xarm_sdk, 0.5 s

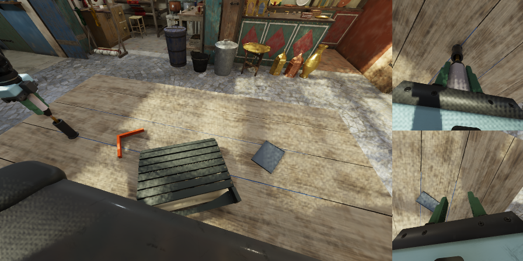R 432 -440 257, -1 0 -100, -89 -46 1, 46. L 429 752 185, 0 1 -100, 89 46 0, 34. Base. Head 15 50. Camera 189 20 544, 62 17 -77, 26 -97 0
right.set_servo_cartesian([432.3, -440.4, 257.0, 179.5, 0.2, -62.3])
right.set_gripper_position(357)
left.set_servo_cartesian([429.5, 751.6, 185.3, -180.0, -0.6, 117.2])
left.set_gripper_position(260)
base.move(0.0, 0.0, 0.0)
head.move(14.9, 50.1)

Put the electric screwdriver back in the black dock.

right.set_servo_cartesian([432.1, -440.7, 257.0, 179.5, 0.2, -62.3])
left.set_servo_cartesian([428.9, 751.0, 166.9, -180.1, -0.3, 117.2])
left.set_gripper_position(4)
base.move(0.0, 0.1, 0.0)
